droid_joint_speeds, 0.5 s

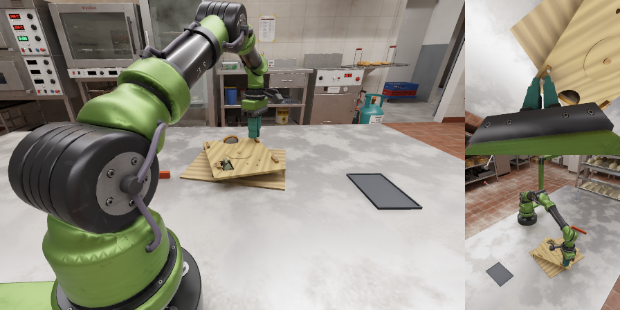R joints 26 59 10 51 -33 84 -96, 538 -218 58, 0 0 -100, -80 60 0, 11. Camera -174 -122 314, 90 -2 -43, -3 -100 -1

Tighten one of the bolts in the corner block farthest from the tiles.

[0.11, -0.01, 0.23, 0.06, -0.20, -0.01, -1.38, 0.88]
